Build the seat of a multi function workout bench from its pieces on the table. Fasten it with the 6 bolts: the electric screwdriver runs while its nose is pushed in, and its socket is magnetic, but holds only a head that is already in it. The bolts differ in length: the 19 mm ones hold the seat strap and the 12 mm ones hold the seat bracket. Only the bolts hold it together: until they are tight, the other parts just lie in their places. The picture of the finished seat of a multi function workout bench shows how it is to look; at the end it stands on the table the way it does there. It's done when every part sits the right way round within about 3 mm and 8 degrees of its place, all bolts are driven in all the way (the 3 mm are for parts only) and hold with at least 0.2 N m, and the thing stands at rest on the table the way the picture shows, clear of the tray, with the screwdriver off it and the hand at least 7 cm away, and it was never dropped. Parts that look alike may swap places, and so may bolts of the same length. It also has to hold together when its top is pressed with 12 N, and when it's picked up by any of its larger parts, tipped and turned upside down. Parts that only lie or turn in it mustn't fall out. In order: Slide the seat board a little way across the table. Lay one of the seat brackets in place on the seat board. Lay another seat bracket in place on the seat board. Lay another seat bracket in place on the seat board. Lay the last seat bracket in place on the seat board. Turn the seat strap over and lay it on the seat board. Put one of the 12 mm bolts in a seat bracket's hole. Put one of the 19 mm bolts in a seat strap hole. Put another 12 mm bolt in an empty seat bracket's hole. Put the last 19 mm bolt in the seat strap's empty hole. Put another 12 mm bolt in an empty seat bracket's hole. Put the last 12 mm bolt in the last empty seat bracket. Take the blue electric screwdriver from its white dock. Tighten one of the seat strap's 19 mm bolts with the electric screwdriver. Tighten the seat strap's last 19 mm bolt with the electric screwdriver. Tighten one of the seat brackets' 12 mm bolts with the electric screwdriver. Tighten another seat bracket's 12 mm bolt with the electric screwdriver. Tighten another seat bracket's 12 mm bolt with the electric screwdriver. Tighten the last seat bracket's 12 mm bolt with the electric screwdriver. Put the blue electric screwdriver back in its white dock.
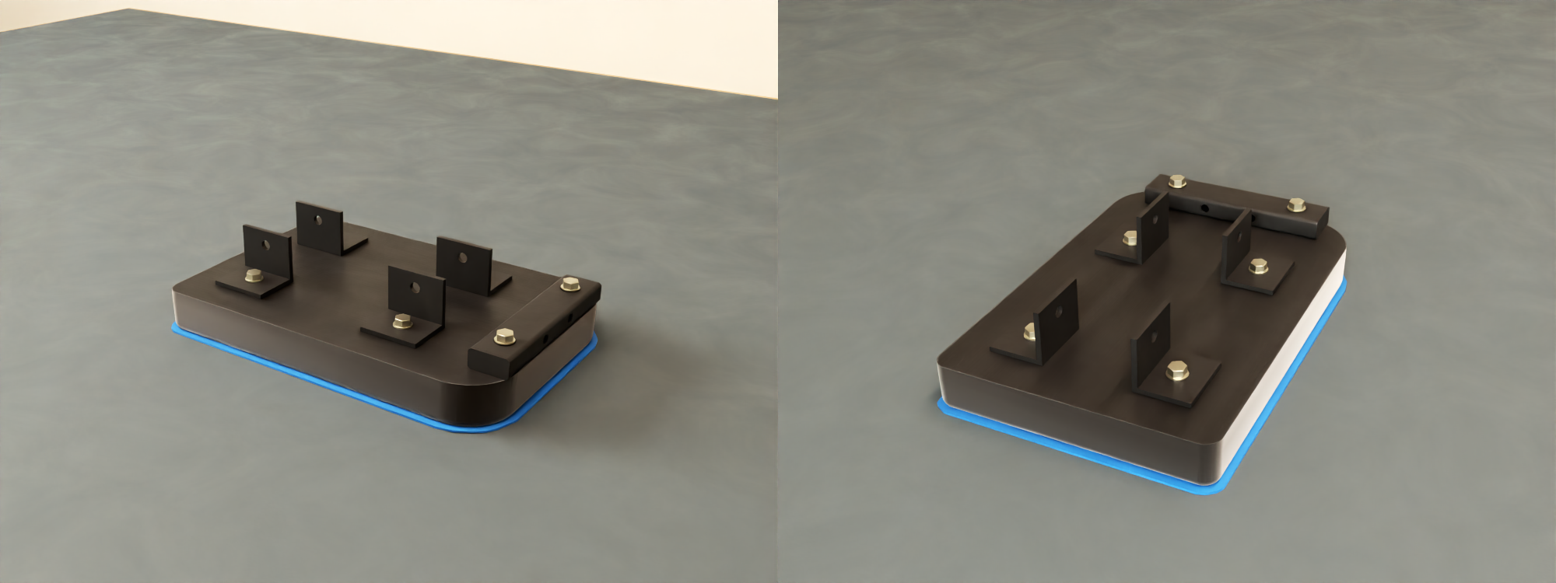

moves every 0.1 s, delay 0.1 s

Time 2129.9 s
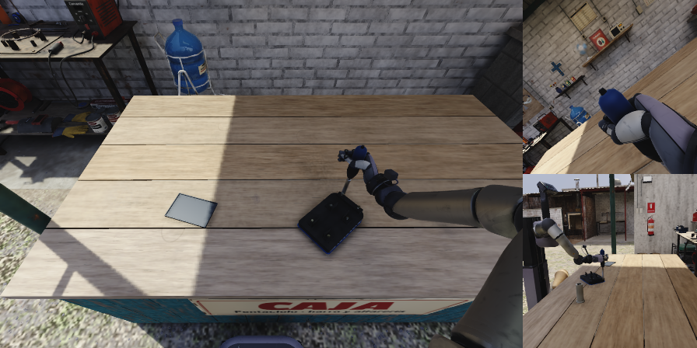C550 R557618369413501549549503587000t512540601i517539604m504539602r490538600e590561282 E500550

hold
hold
hold
hold
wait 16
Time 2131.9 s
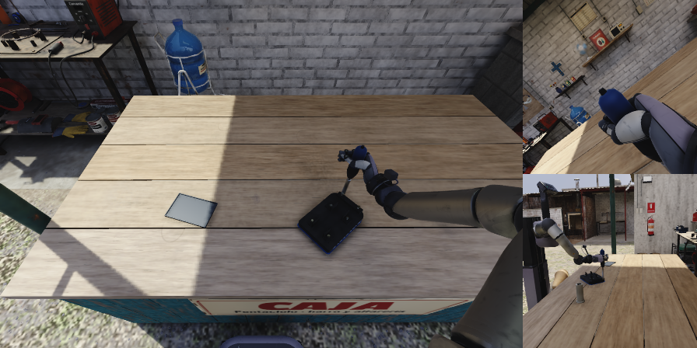C550 R557618369413501549549503587000t512540601i517539604m504539602r490538600e590561282 E500550

hold
hold
hold
hold
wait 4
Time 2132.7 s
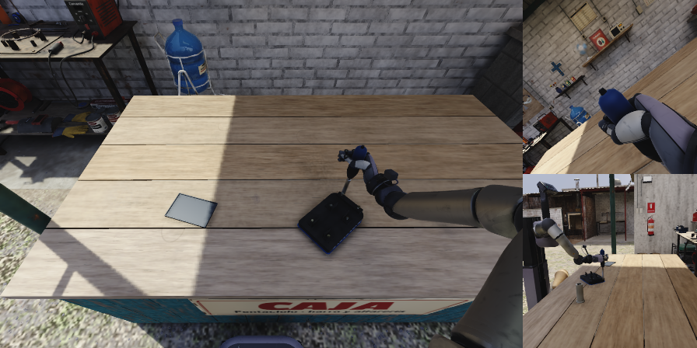C550 R557618369413501549549503587000t512540601i517539604m504539602r490538600e590561282 E500550

hold
R500498501500502500500
R502498502500504500500
R504498504500509500500
R504498503500513500500
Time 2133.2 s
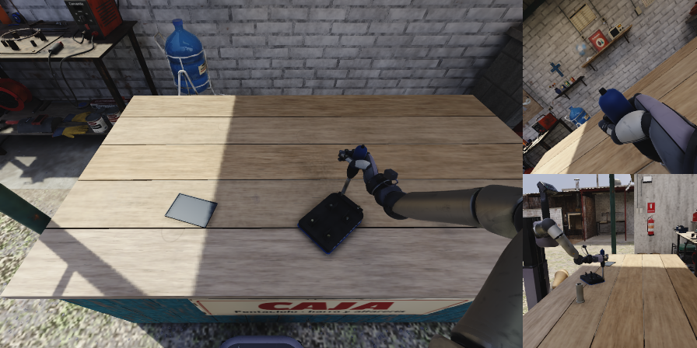C550 R557618370414501551551503586000t512540601i517539604m504539602r490538600e590561282 E500550

R504498503500516500500
R503498502500517500500
R503498501500518501500
R503498501500518501500
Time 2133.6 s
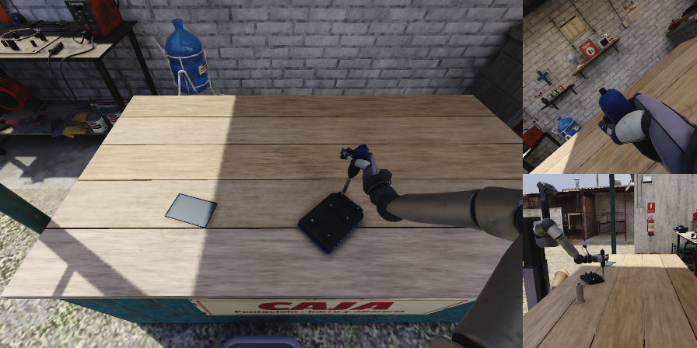C550 R559618371424500565565503576000t512540601i517539604m504539602r490538600e590561282 E500550

R504499502500518500500
R503499502500517500500
R503499502500516500500
R503499502500514500500
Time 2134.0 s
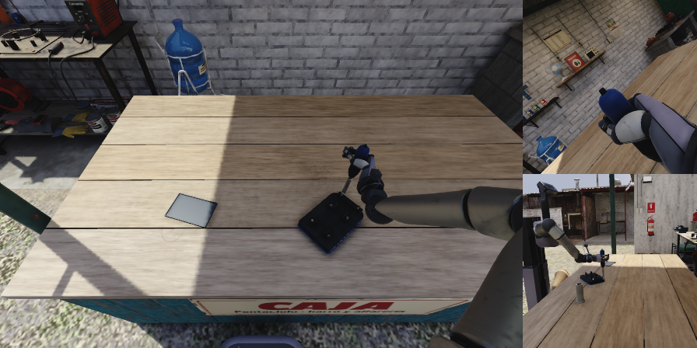C550 R561618373439499579579504561000t512540601i517539604m504539602r490538600e589562284 E500550

R502498501500511500500
R501498501500508500500
R500498500500506500500
R500499500500505500500
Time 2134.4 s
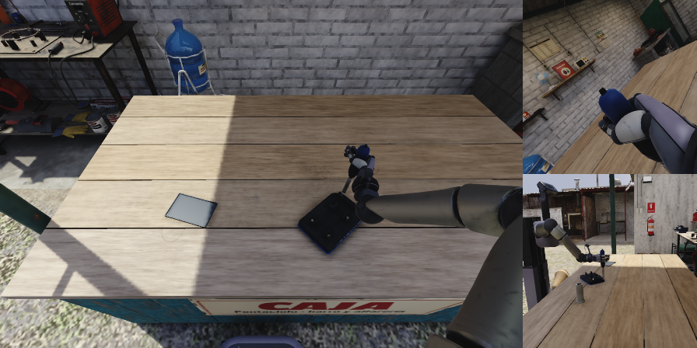C550 R563618374449499586586504551000t512540601i517539604m504539602r490538600e587562285 E500550

hold
hold
hold
hold
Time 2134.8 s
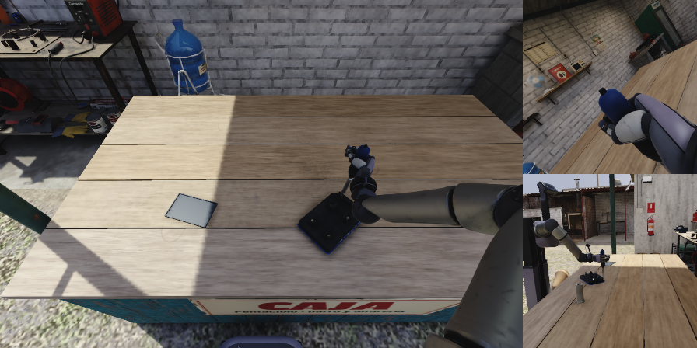C550 R563618374452499588588504548000t512540601i517539604m504539602r490538600e587562286 E500550

hold
hold
hold
hold
hold
hold
hold
R499498499
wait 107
R498498498
R497497498
hold
R498498498
R498499498
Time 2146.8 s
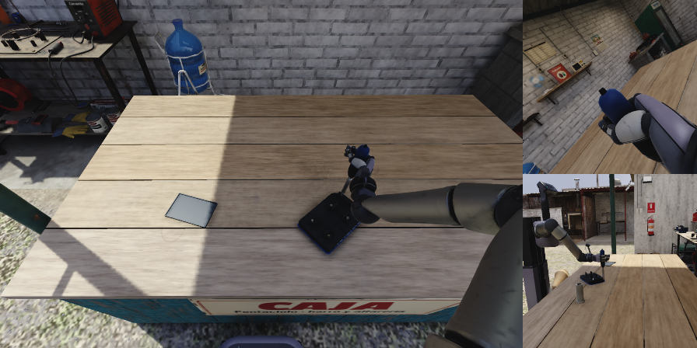C550 R563618374452499588588504548000t512540601i517539604m504539602r490538600e587562286 E500550

R498499497
hold
R498498498
hold
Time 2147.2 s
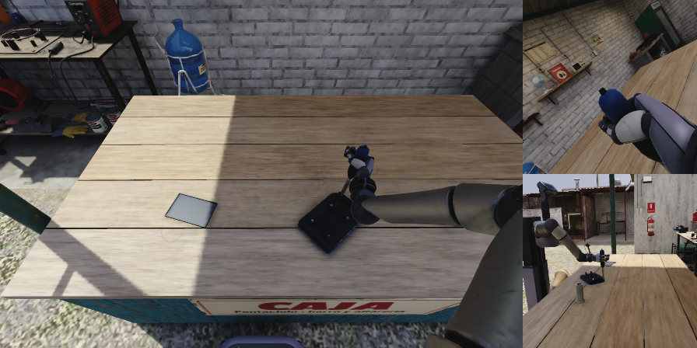C550 R562618373452499588588504548000t512540601i517539604m504539602r490538600e587562285 E500550

hold
R498499499
R498499498
Rr500499500
hold
R498498498
Rr500498499
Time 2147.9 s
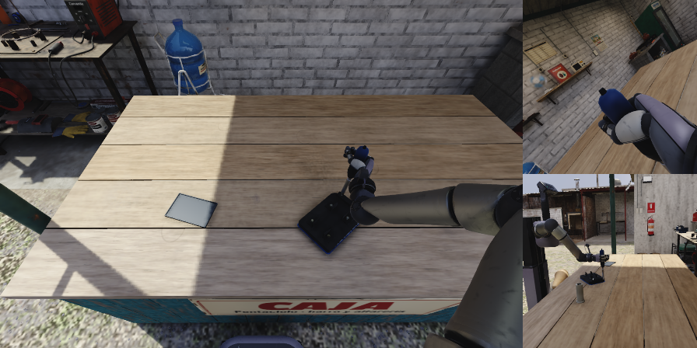C550 R562618373452499588588504548000t512540601i517539604m504539602r490537600e587562286 E500550

hold
R498499498
hold
Rr501498500
hold
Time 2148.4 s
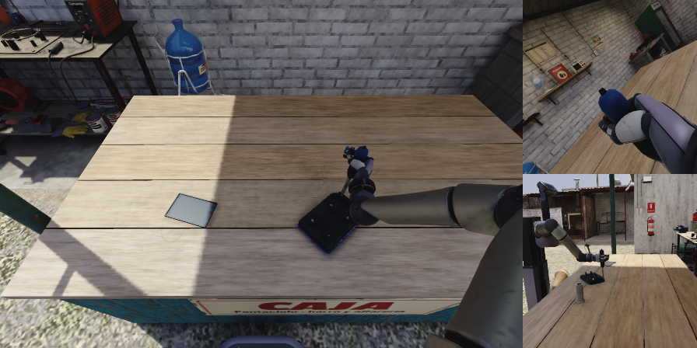C550 R562618373452498588588504548000t512540601i517539604m504539602r490536599e587562286 E500550

R498498499499500501500r501498499
hold
hold
hold
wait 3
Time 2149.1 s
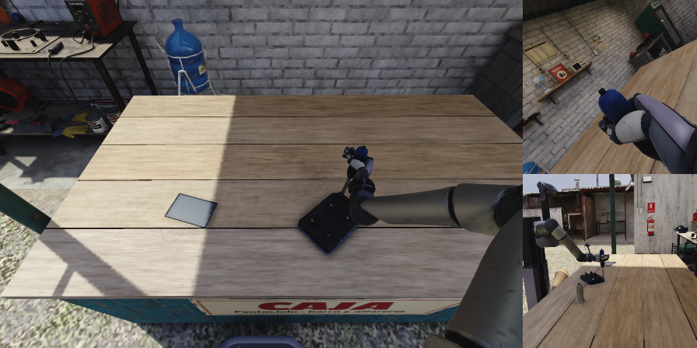C550 R562618373452498588588504548000t512540601i517539604m504539602r491535599e587562285 E500550

hold
Rr500499499
hold
hold
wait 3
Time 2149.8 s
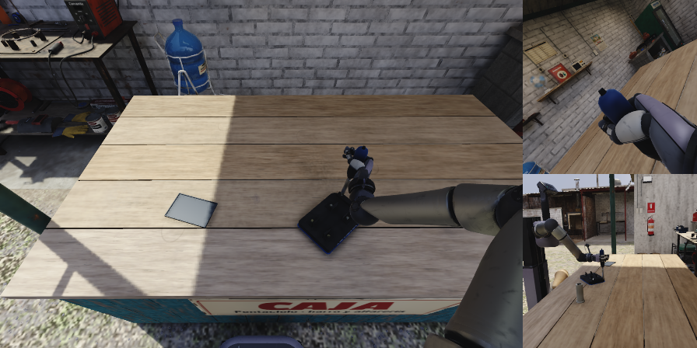C550 R562618373452498588588504548000t512540601i517539604m504539602r491535598e587562285 E500550

hold
hold
Rr500499499
hold
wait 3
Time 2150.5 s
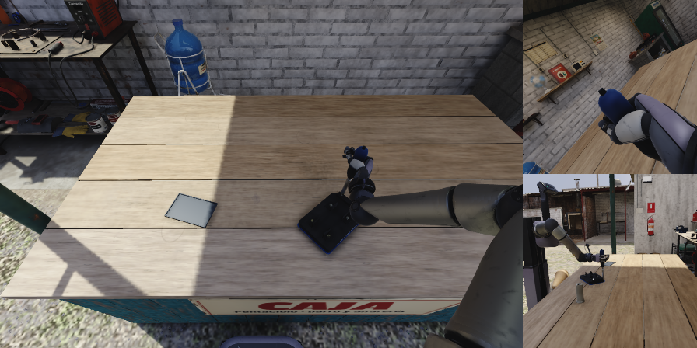C550 R562618373452498588588504548000t512540601i517539604m504539602r491535598e587562285 E500550

hold
hold
hold
hold
hold
hold
Rt511523487
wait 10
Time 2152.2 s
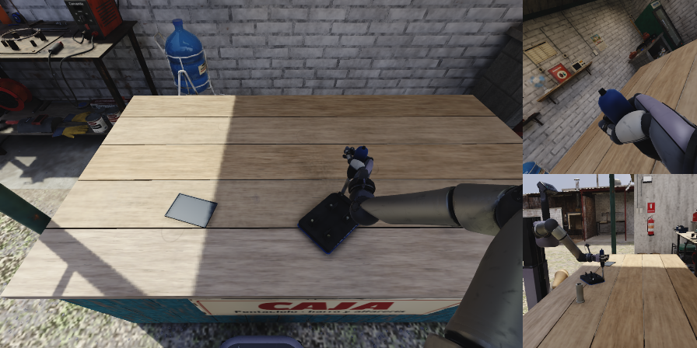C550 R562618373452498588588504548000t512540601i517539604m504539602r491535598e587562285 E500550

Ri498475483
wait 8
Rr500499499
hold
hold
hold
hold
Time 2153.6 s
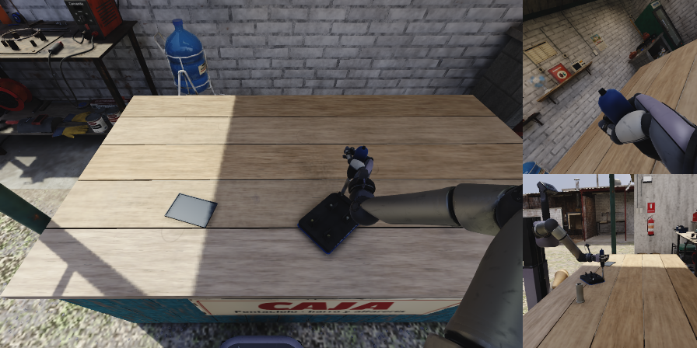C550 R562618373452498588588504548000t512540601i517539604m504539602r490535597e587562285 E500550

hold
hold
hold
hold
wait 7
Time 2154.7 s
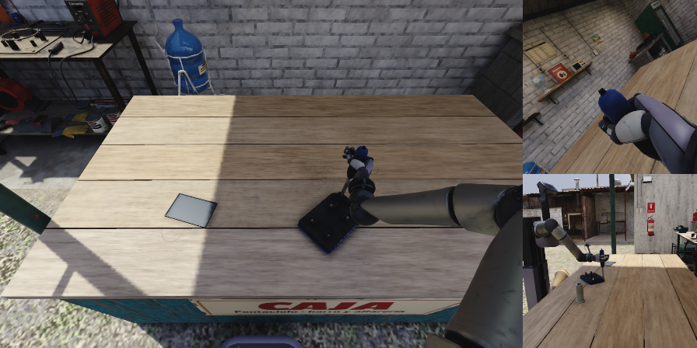C550 R562618373452498588588504548000t512540601i517539604m504539602r490535597e587562285 E500550

hold
hold
hold
hold
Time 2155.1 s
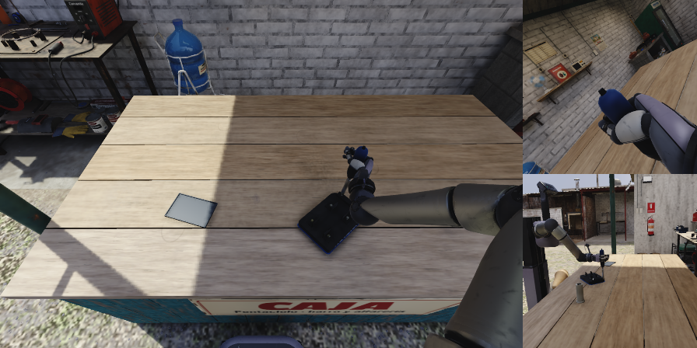C550 R562618373452498588588504548000t512540601i517539604m504539602r490535597e587562285 E500550

hold
hold
hold
hold
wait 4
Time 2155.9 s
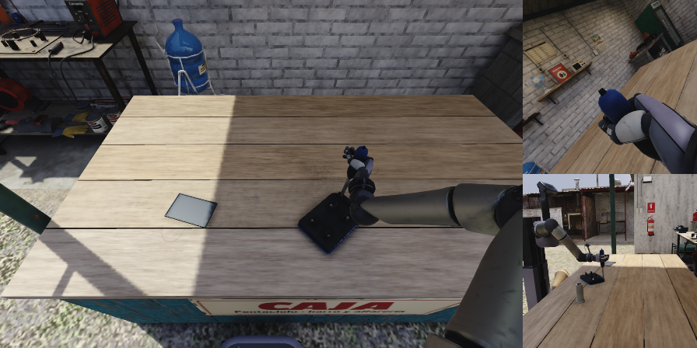C550 R562618373452498588588504548000t512540601i517539604m504539602r490535597e587562285 E500550

hold
hold
hold
hold
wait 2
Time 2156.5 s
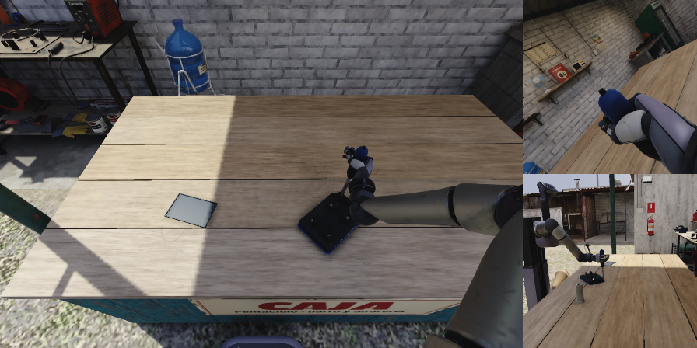C550 R562618373452498588588504548000t512540601i517539604m504539602r490535597e587562285 E500550

hold
hold
hold
hold
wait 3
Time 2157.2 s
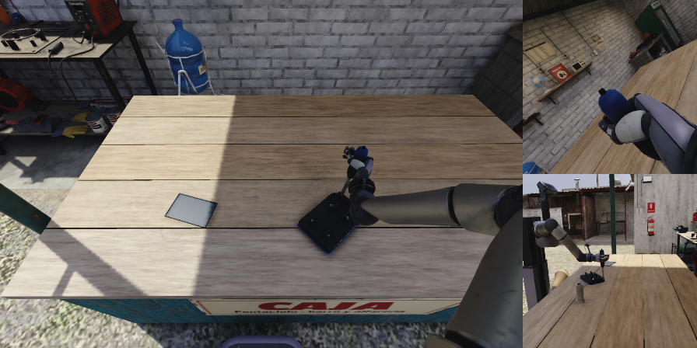C550 R562618373452498588588504548000t512540601i517539604m504539602r490535597e587562285 E500550

hold
hold
Rr500500501
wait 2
Ri498476483r501498499
hold
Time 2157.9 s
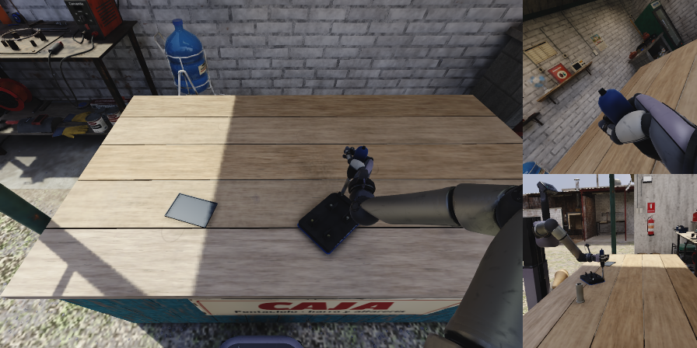C550 R562618373452498588588504548000t512540601i517539604m504539602r490536599e587562285 E500550

hold
Ri498477484r500498498
hold
Rr500499499
Rr500501501
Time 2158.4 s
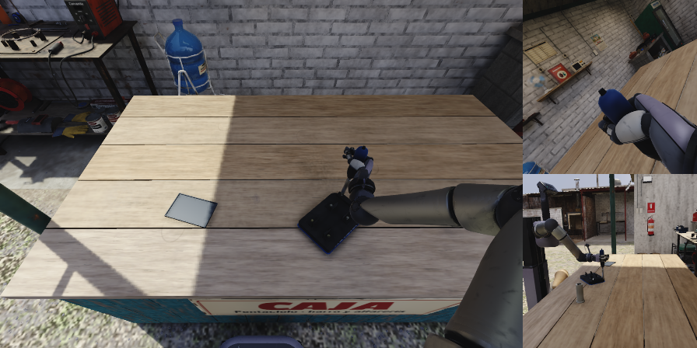C550 R562618373452498588588504548000t511540601i517538603m504539602r491534597e587562285 E500550

hold
hold
Rr500499499
hold
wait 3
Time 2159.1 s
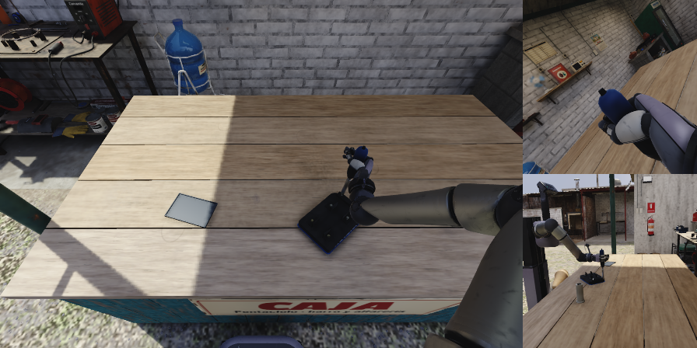C550 R562618373452498588588504548000t511540601i517538603m504539602r490535597e587562285 E500550

hold
hold
hold
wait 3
Rt512523486
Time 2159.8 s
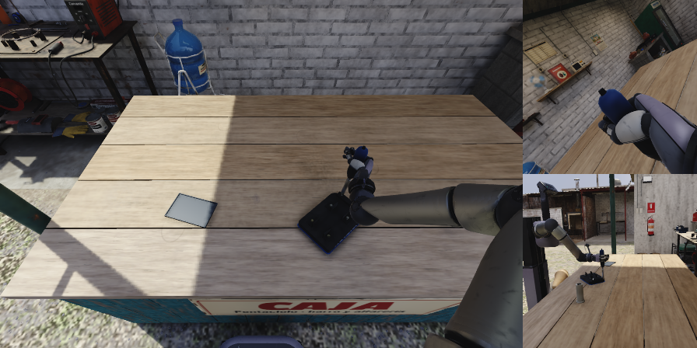C550 R562618373452498588588504548000t511540601i517538603m504539602r490535597e587562285 E500550

hold
hold
Rt512523487
hold
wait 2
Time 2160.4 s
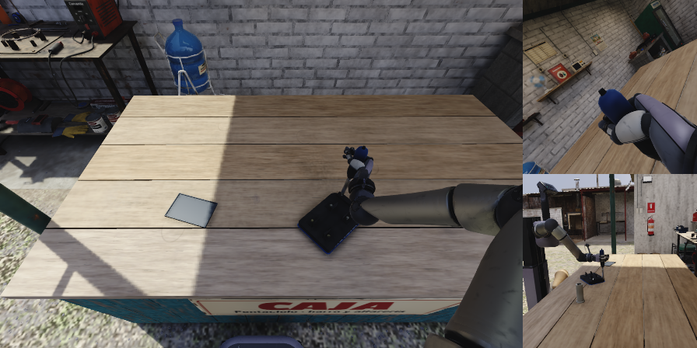C550 R562618373452498588588504548000t512540601i517538603m504539602r490535597e587562285 E500550

hold
Rr500500501
hold
hold
Ri498477485r501498499
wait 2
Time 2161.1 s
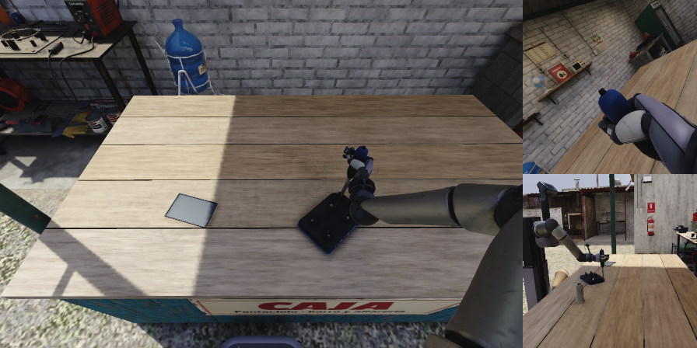C550 R562618373452498588588504548000t512540601i517538603m504539602r491535598e587562285 E500550

Ri498476484
Rr500499499
hold
hold
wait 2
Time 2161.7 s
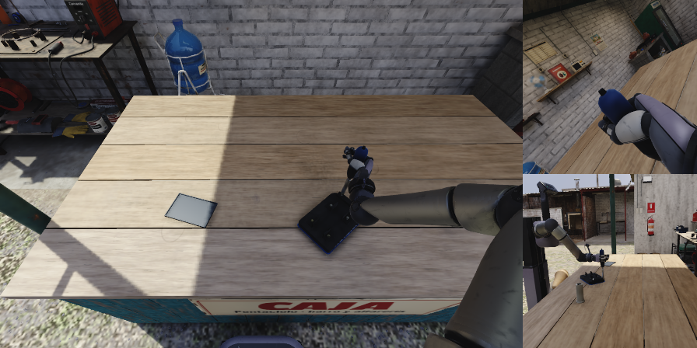C550 R562618373452498588588504548000t512540601i517539604m504539602r491535597e587562285 E500550

hold
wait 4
Ri498476483r500501500
hold
Ri498476484
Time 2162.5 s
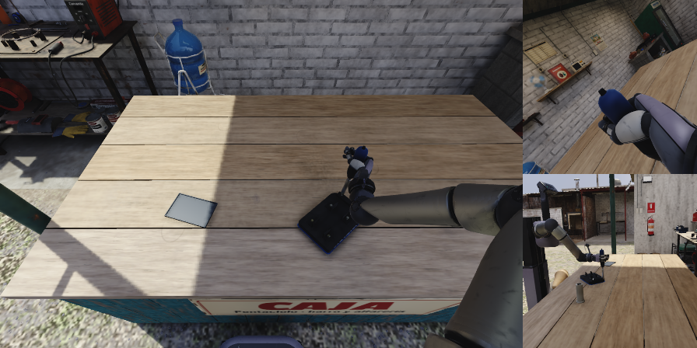C550 R562618373452498588588504548000t512540601i517538603m504539602r491535597e587562285 E500550

hold
Ri498477484
hold
hold
hold
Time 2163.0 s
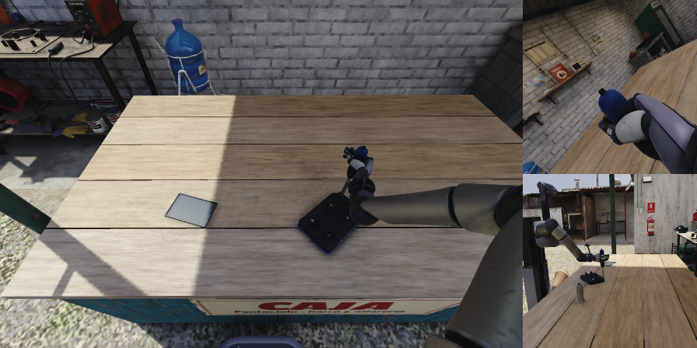C550 R562618373452498588588505548000t512540601i517538603m504539602r491536597e587562285 E500550

hold
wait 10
R501498500
R502498501
R504496501
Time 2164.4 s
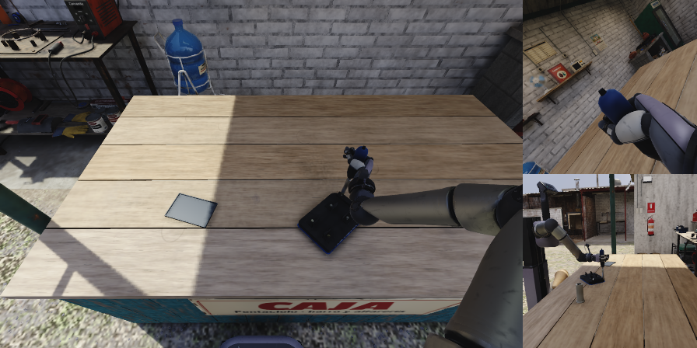C550 R562618373452498588588505548000t512540601i517538603m504539602r491536597e587562285 E500550

R504495500
R503493498
R501494497
R500494497
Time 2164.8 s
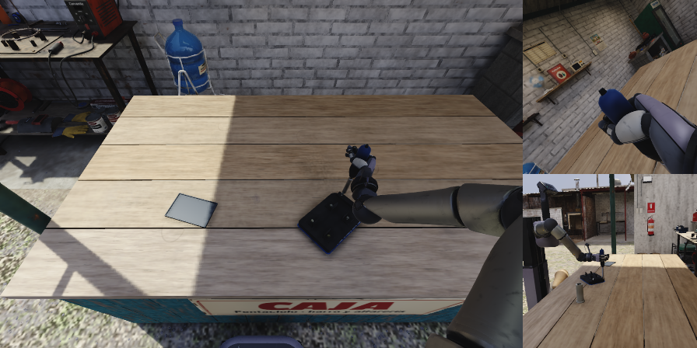C550 R563617373452498588588505548000t512540601i517538603m504539602r491536597e588561284 E500550

R499495498500500499500
hold
hold
R499498499
hold
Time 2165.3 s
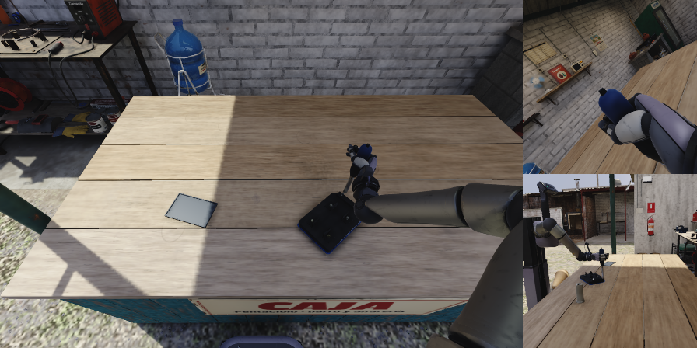C550 R564616373452499588588504548000t512540601i517538603m504539602r491537597e588561284 E500550

hold
hold
hold
hold
hold
Rt512524486
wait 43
Rr500501500
hold
hold
Rt512523486i498476483r499504503
hold
hold
Rt512523487r500499500
hold
hold
hold
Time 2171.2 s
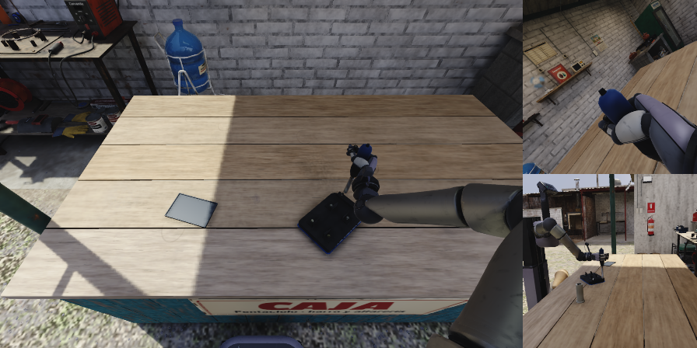C550 R564616373452499588588504548000t512540601i517538603m504539602r490539600e588561284 E500550

hold
hold
hold
hold
hold
hold
hold
hold
hold
hold
hold
hold
hold
hold
hold
hold
hold
hold
hold
hold
hold
hold
hold
hold
hold
hold
hold
hold
hold
hold
hold
hold
hold
hold
hold
hold
hold
hold
hold
Ri498477484
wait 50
R499498499499500500500
hold
R498498498498500501500
R497498497
R497498497499500500500
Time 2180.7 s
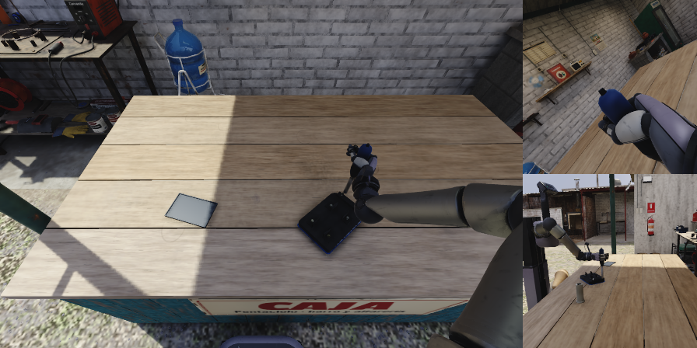C550 R563616372452499588588506548000t512540601i517538603m504539602r490539600e588560284 E500550

R497498497
R497498498
R497498498
hold
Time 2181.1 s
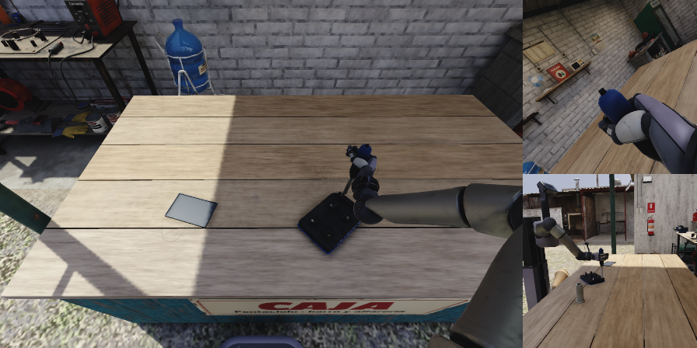C550 R563616372452500588588506548000t512540601i517538603m504539602r490539600e589560283 E500550

R497498498
R497498498r500499500
R497498498
R497498498
